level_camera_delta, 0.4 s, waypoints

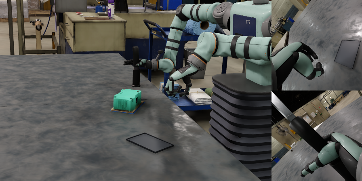R -12 438 2057, -77 2 -64, -63 4 77, 81, tips 13 -10 103, 20 85 106, 5 89 105. L 148 373 1242, 0 100 1, 97 0 25, 5, tips 14 -27 91, 15 -52 91, 5 -37 63. Base. Camera 566, 1 27 96, 100 -3 0

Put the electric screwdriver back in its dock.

R546499535499500501500t501500500i500503499m500499500 L500500500500500500499t500500499i500501501m500500500
